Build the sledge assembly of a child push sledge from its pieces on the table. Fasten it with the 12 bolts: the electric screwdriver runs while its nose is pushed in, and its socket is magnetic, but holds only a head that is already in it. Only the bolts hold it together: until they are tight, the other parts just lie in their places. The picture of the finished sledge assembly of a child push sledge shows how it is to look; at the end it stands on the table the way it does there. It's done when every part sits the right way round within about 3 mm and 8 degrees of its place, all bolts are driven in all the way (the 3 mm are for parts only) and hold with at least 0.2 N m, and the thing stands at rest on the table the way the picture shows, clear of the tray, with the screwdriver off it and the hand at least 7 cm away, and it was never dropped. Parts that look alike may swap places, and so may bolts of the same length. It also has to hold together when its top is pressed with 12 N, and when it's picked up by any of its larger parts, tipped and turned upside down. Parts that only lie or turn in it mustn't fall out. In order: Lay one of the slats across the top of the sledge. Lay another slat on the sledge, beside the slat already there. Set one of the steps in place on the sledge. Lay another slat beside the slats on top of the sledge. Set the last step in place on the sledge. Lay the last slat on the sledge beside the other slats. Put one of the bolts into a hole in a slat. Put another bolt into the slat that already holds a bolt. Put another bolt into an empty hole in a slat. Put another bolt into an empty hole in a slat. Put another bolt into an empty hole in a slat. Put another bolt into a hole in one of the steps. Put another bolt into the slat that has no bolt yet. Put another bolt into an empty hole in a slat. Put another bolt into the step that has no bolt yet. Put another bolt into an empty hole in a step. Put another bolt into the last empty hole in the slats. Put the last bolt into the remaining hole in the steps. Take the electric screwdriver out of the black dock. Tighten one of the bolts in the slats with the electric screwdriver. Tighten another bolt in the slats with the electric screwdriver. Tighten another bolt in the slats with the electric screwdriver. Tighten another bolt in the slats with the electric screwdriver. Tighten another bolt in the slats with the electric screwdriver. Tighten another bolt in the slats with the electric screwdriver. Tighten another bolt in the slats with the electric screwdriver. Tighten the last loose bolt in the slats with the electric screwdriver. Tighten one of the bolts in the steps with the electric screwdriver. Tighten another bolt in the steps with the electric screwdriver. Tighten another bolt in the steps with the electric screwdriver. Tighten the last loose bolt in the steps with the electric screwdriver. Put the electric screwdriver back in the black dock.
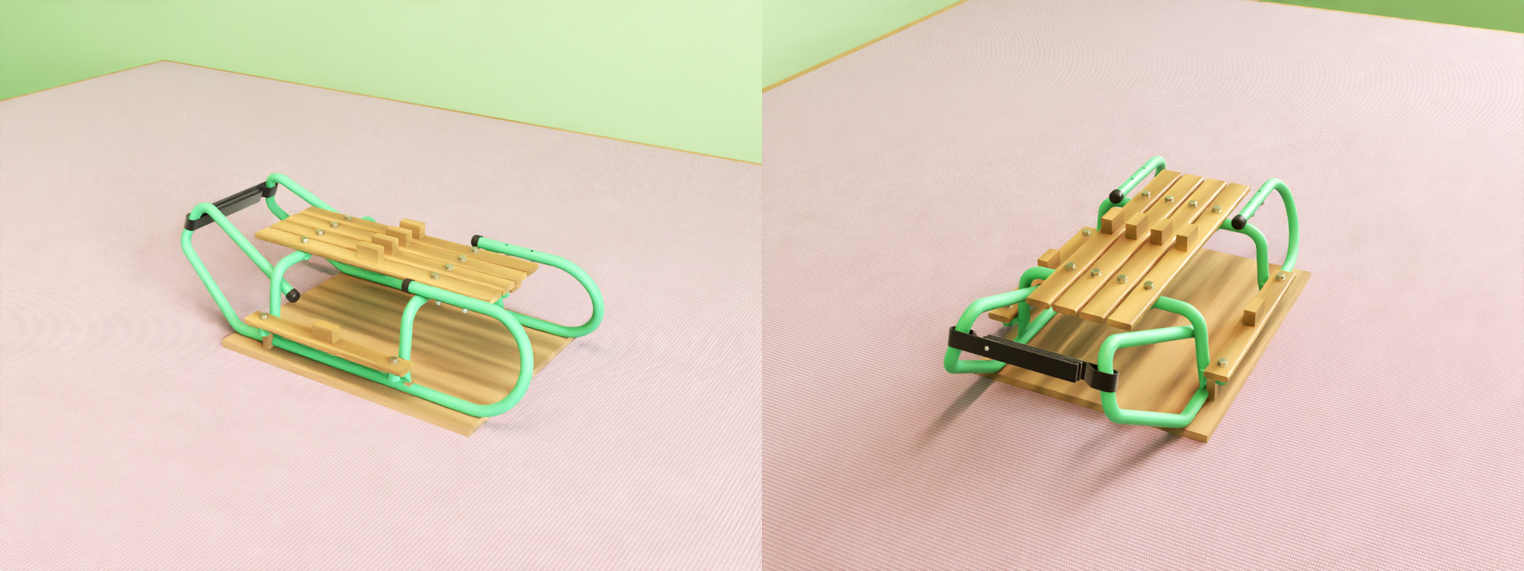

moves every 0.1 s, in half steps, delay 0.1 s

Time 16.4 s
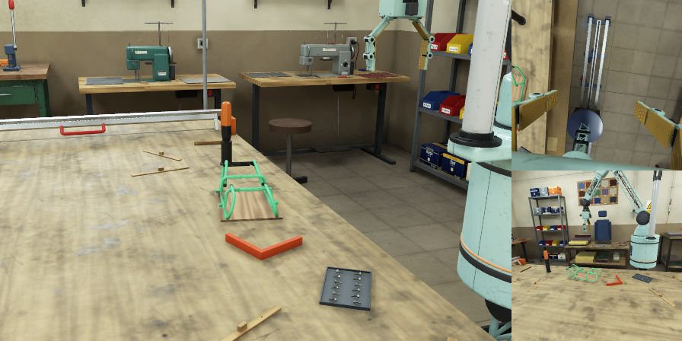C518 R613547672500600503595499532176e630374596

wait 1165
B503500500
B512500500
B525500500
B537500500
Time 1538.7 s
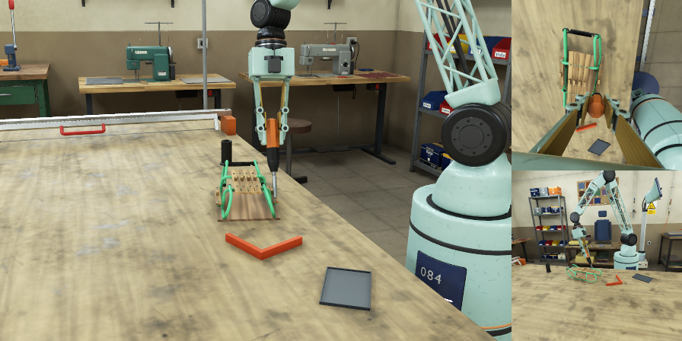C518 R513587609503597476599501516033e575419585

hold
R501498493501500501500
R502496489504500501500
R502494483507500501500
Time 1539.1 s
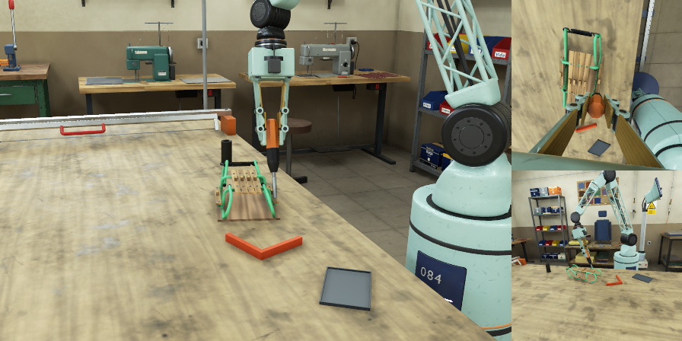C518 R513587608502597477599501516033e576419583

R503492479510500501500
R503492476513500501500
R504492474514500502500
R501494474513500501500
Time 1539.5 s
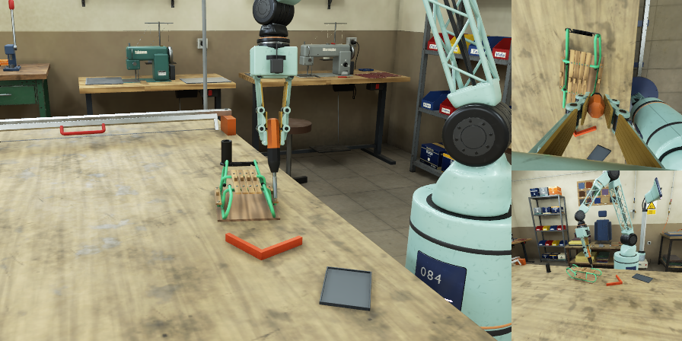C518 R513585603501599489599501515033e581415573

R503494476513500501500
R503494476513500501500
R504494474513500501500
R504496474513500501500
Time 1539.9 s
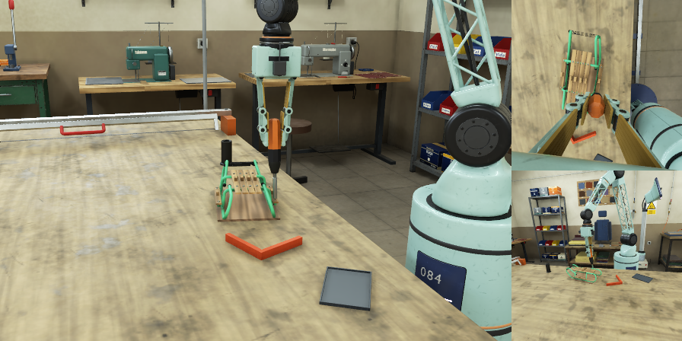C518 R514584597499600502599501515033e586412565

R503496476514500499500
R502498480511500499500
R499498486508500500500
R500498492504500498500
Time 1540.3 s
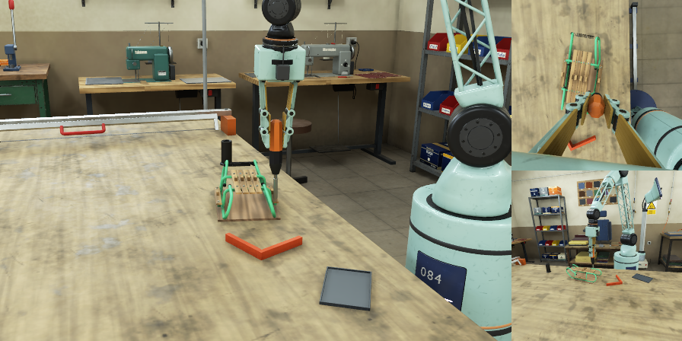C518 R515584593498599514599500515033e588411559

R500498497
R500498503
hold
hold
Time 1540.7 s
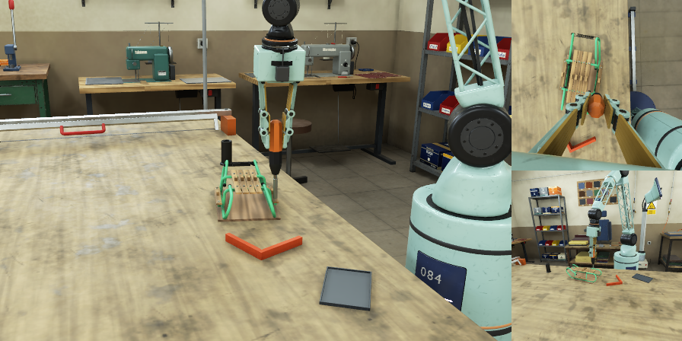C518 R514584592499599514599499515033e588411559

R500500500
hold
hold
hold
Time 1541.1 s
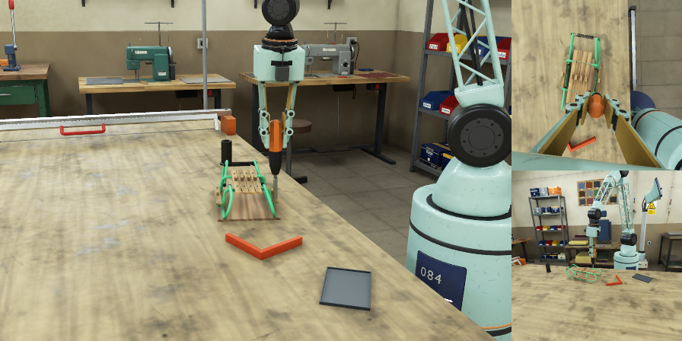C518 R514584592499599514599499515033e588411559

hold
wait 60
R500502500
R500504500
R500506500
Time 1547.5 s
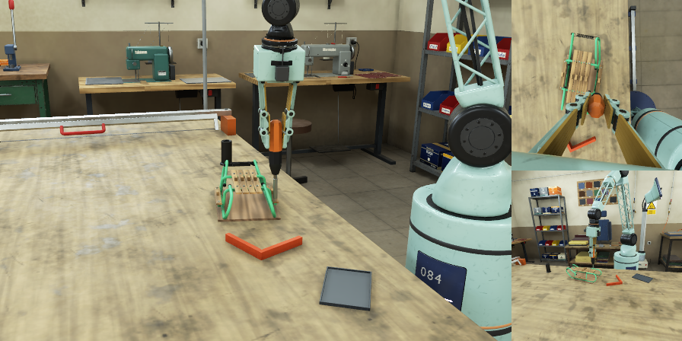C518 R514584592499599514599499515033e588411559

R500508500
hold
R500506500
R500506500501500501500
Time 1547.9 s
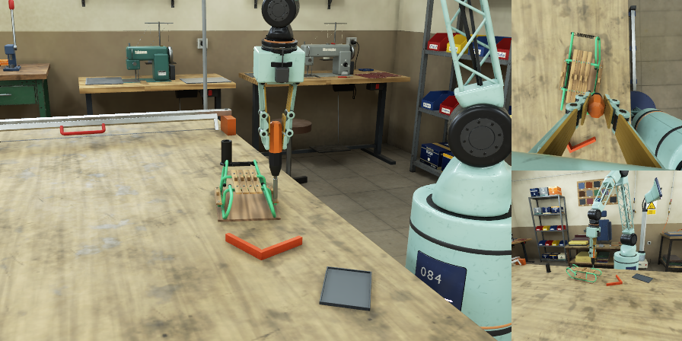C518 R514585592499599514599499515033e587411559

hold
hold
hold
hold
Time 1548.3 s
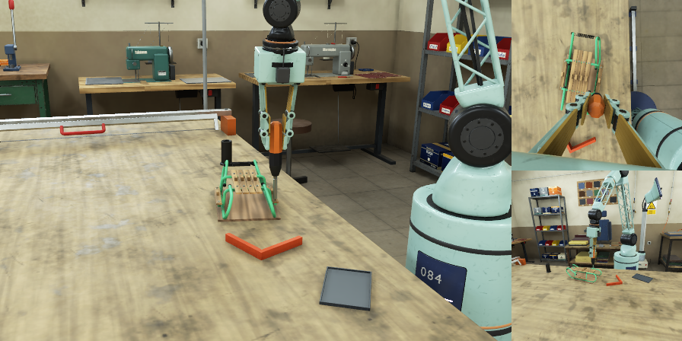C518 R514585592498599514599499515033e587411559

hold
hold
R499506501
hold
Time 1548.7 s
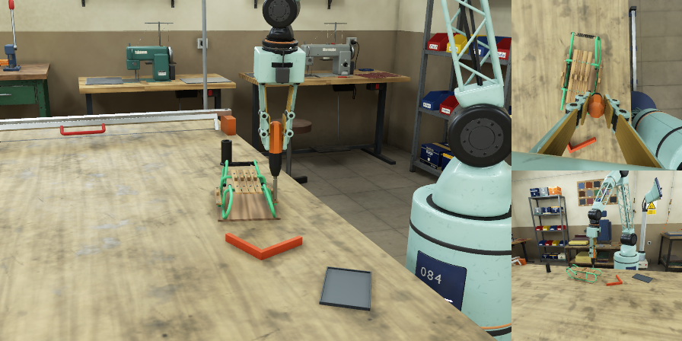C518 R514585592498599514599499515033e587411559

hold
hold
hold
hold
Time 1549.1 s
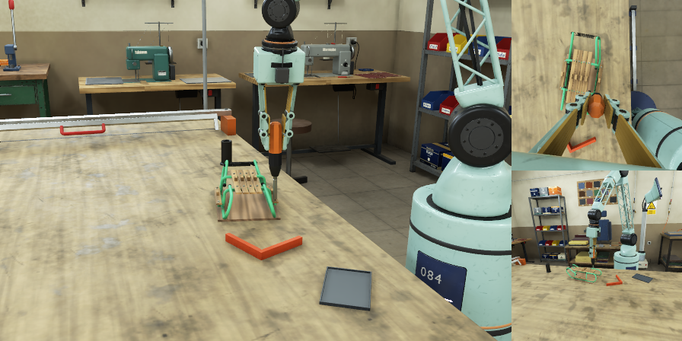C518 R514585592498599514599499515033e587411559

hold
hold
hold
R500506500
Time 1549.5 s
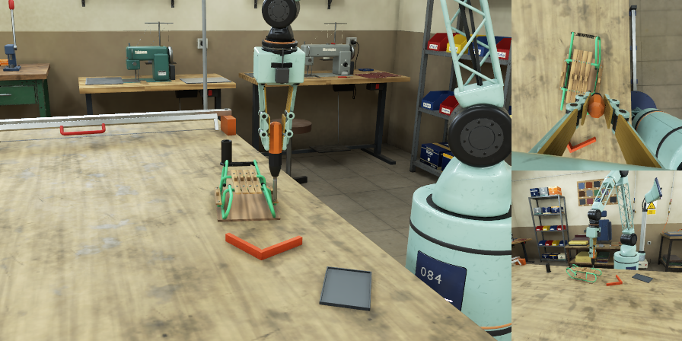C518 R514585592498599514599499515033e587411559

hold
hold
hold
hold
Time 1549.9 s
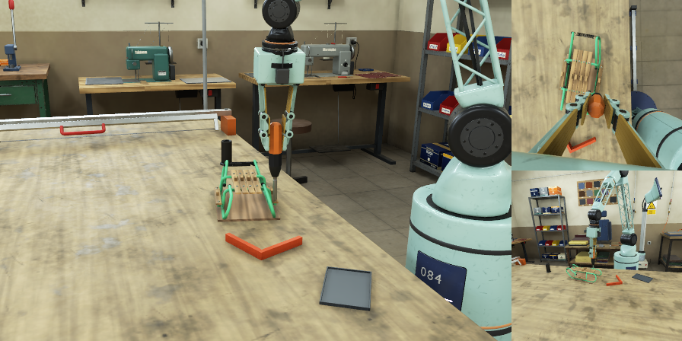C518 R514585592498599514599500515033e587411559

hold
hold
hold
hold
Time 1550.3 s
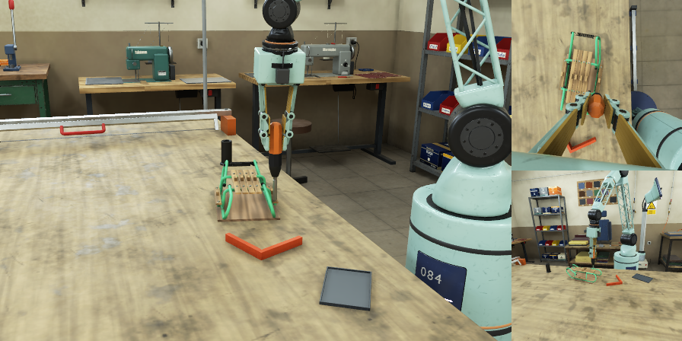C518 R514585592498599514599500515033e587411559

hold
R499506501
hold
hold
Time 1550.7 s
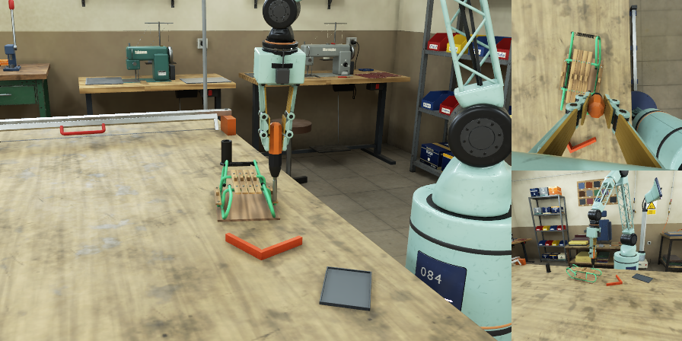C518 R514586592498599514599500515033e586411560

R501504501
hold
hold
hold
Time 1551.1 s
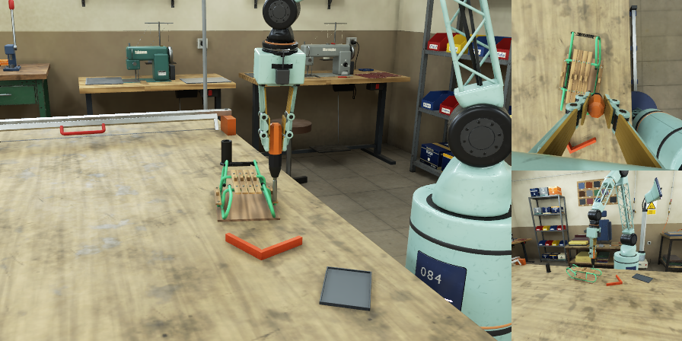C518 R514586592498599514599500515033e587411560

hold
hold
hold
hold
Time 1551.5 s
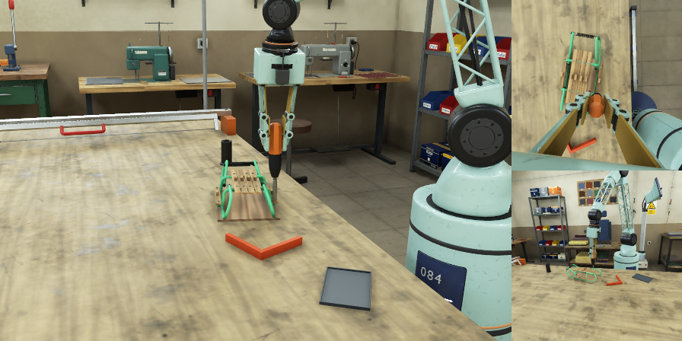C518 R514586592498599515599500516033e587411559

hold
hold
hold
hold
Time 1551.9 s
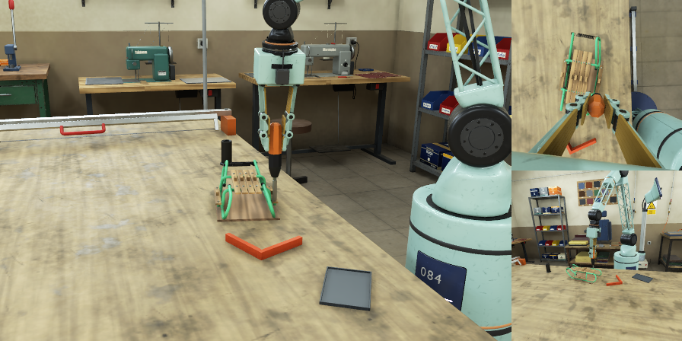C518 R514586592498599515599500515033e587411559

hold
hold
hold
hold
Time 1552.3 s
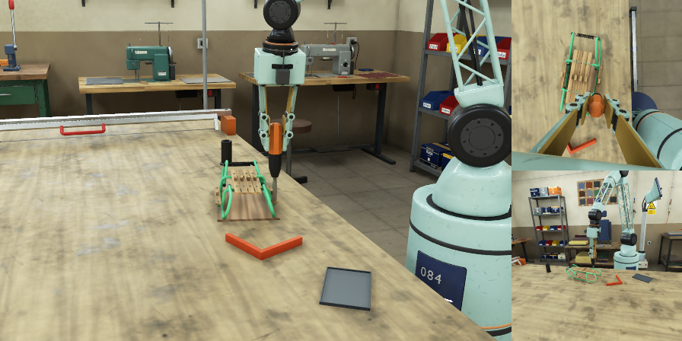C518 R514586592498599515599500515033e587411559

hold
R500502500
R500500500
R500498500
R500498500
R500498500
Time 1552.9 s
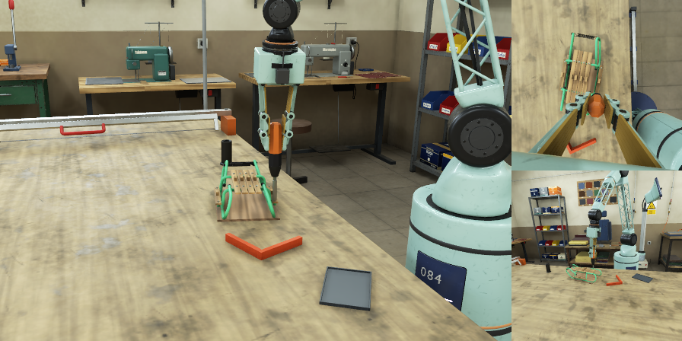C518 R514585592498599515599500515033e587411559

hold
hold
hold
hold
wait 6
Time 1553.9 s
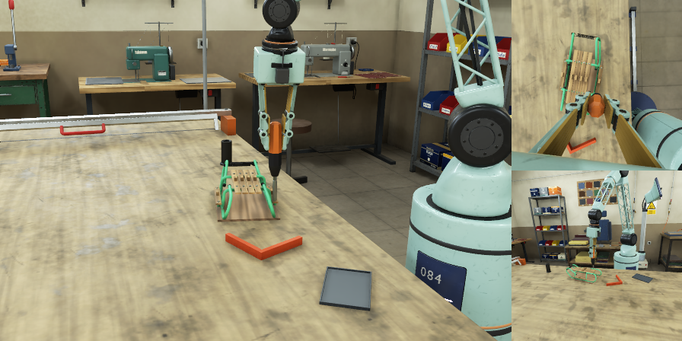C518 R514585592498599515599500515033e587411559

hold
hold
hold
hold
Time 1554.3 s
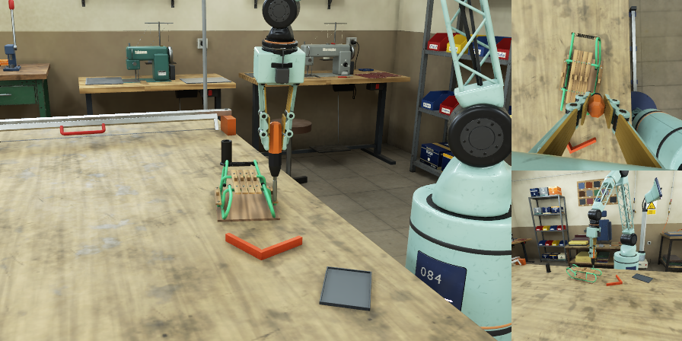C518 R514585592498599515599500515033e587411559

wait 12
R500500503
R499500510496500499500
R498502517494500497500
R497504521491500498500
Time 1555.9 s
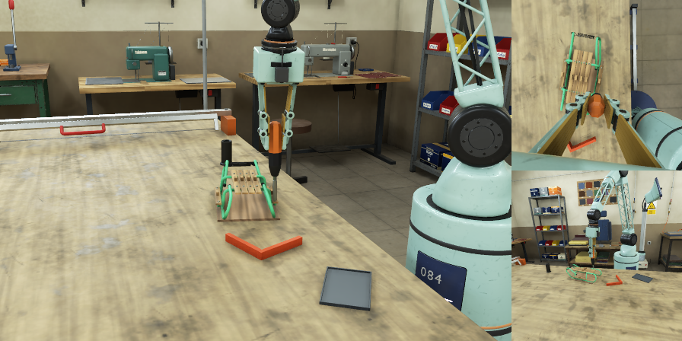C518 R514585594499600510599499516033e586412562

R498504523493500499500
R499504526492500500500
R500504527492502500500
R497504527490502499500
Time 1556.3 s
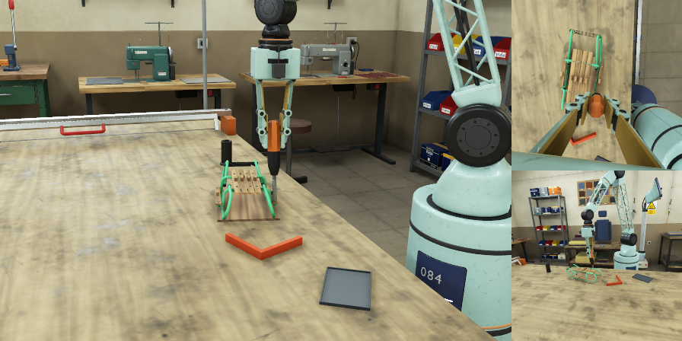C518 R513586599501600498599500516033e582414569

R499506526492500500500
R499506526492500500500
R499506526492500500500
R497506524492500500500
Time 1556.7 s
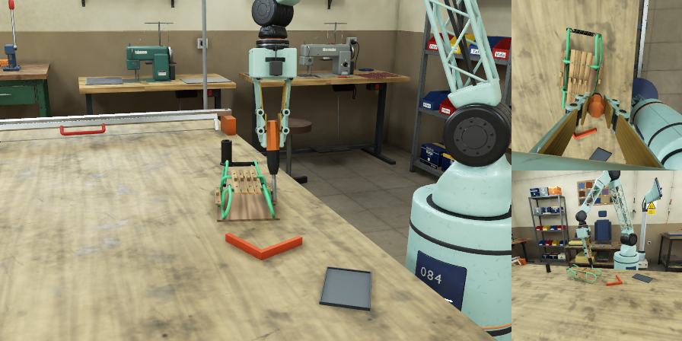C518 R513587604502599486599500516033e578417577

R497508524490500499500
R498508523490502499500
R498508523492502500500
R498508520492500500500
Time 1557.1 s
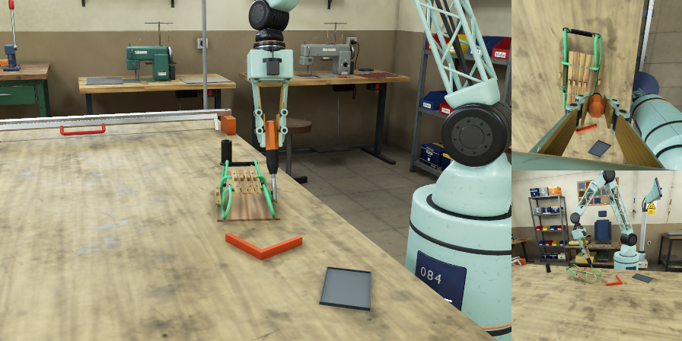C518 R512589609503597475599501515033e573421587

R498508517492500500500
R498506511493500499500
R499504507494500500500
R500500503
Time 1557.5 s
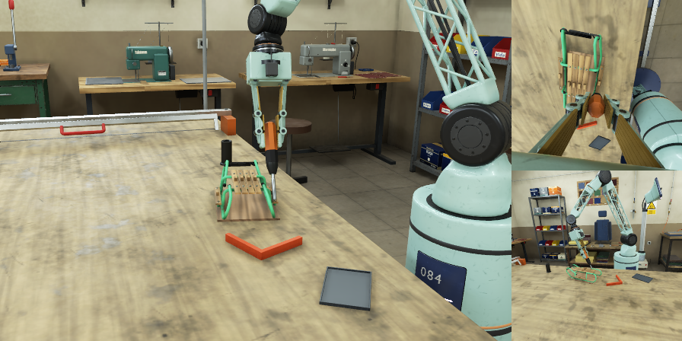C518 R512590612504595468599501515033e570424593

R501496499
R501492496
R500486494
R501476487507500501500
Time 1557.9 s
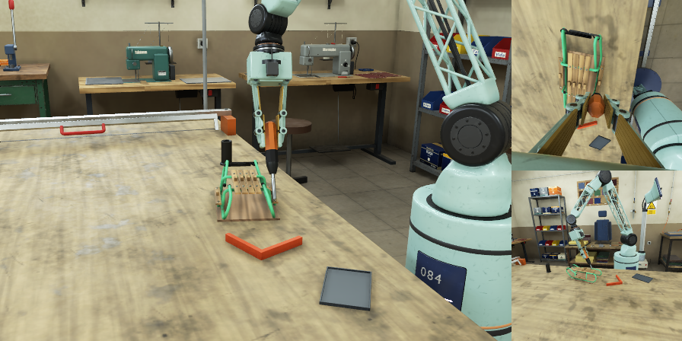C518 R512589611503595469599502515033e571423591

R502468480516500501500
R504458469523500502500
R504454463526500501500
R505452459526500501500
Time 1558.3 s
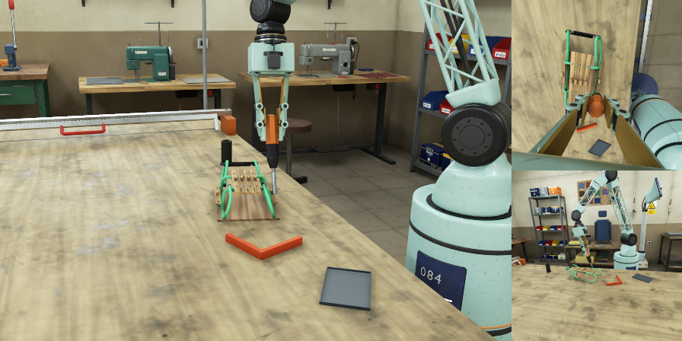C518 R513581605502599485599500515033e581415576

R503454460526500501500
R505456459524500503500
R503460460523500502500
R504466463520500502500
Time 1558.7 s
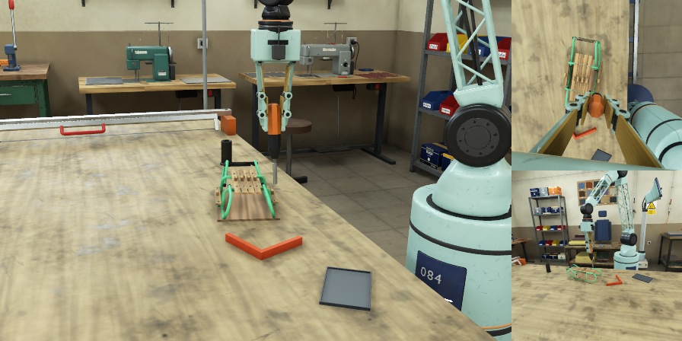C518 R514573597500600504599499515033e591410563

R502472467517500502500
R503478473513500501500
R502484480510500501500
R501488487506500500500
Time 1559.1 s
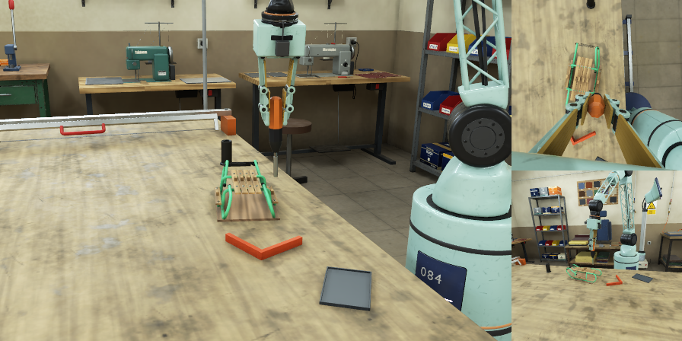C518 R514567591499598520599498515033e601408553

R501492493503500500500
hold
hold
hold
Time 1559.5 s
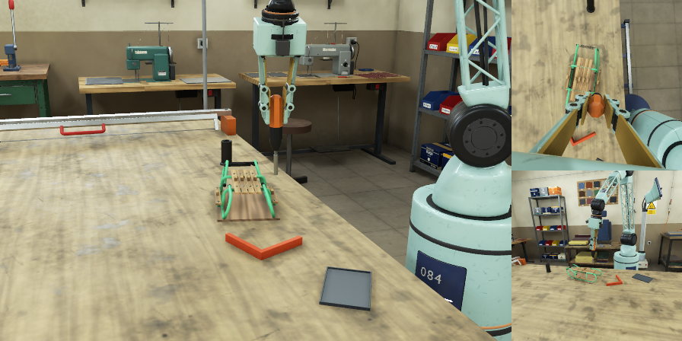C518 R514567590499598521599498515033e602407552

hold
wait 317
R500496500
R500484503
R498468509
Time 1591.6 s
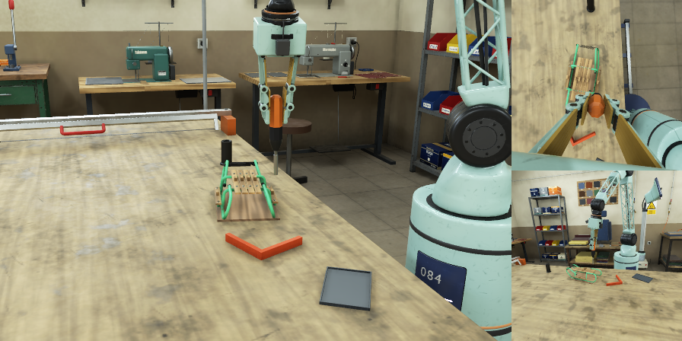C518 R514566590499598521599498515033e602407552

R490460532500496500500
R481462561500490500500
R472476585500486500500
R467492600500484500500
